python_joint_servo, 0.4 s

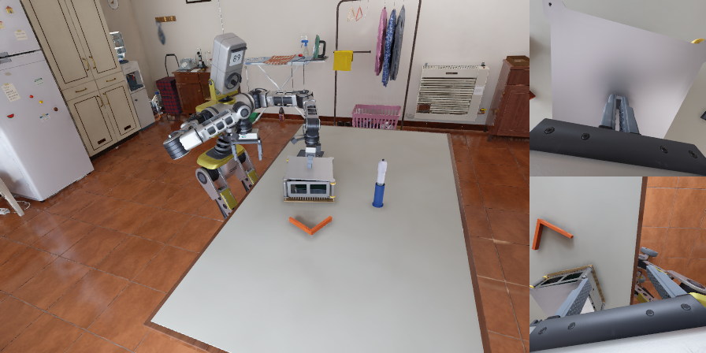R joints 101 57 -77 116 -74 107 -58, 371 -230 273, 0 0 -100, -87 -50 0, 97. L joints 93 15 -98 71 -80 83 -96, 508 45 133, -6 -6 -100, -48 88 -2, 8. Torso joints 360. Base. Camera 1194 -1060 873, -57 64 -52, 78 62 -9
right.servo_j([1.765, 0.995, -1.348, 2.018, -1.298, 1.869, -1.019])
right.gripper.move(0.097)
left.servo_j([1.630, 0.267, -1.712, 1.245, -1.395, 1.451, -1.684])
left.gripper.move(0.008)
torso.move(0.360)
base.move(0.000, 0.000, 0.000)

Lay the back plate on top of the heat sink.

right.servo_j([1.764, 0.995, -1.348, 2.019, -1.298, 1.868, -1.019])
left.servo_j([1.628, 0.259, -1.709, 1.231, -1.389, 1.457, -1.696])
left.gripper.move(0.006)
